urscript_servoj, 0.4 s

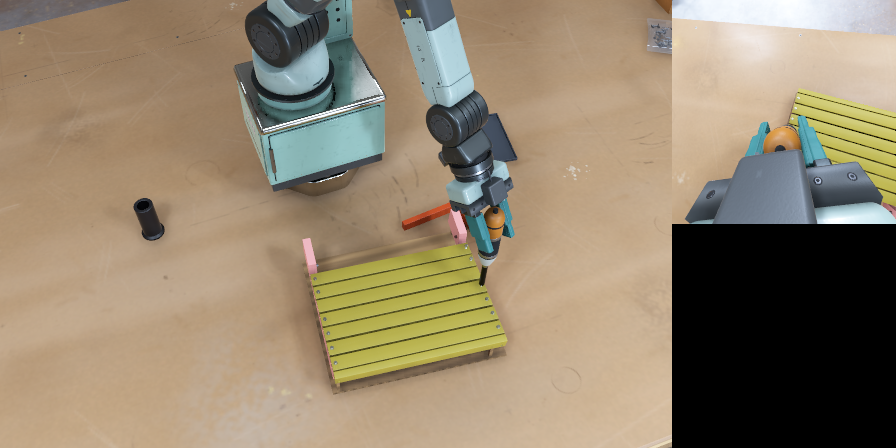R joints -30 30 -7 122 0 -1 7, 471 173 222, 48 16 -86, 32 -95 0, 39. Camera 1105 -281 1219, -60 17 -78, 33 94 -5
servoj([-0.5243, 0.5150, -0.1148, 2.1255, -0.0083, -0.0200, 0.1202])
rq_move(149)

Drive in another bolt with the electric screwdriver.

servoj([-0.5252, 0.5285, -0.1152, 2.1267, -0.0075, -0.0350, 0.1208])
rq_move(175)
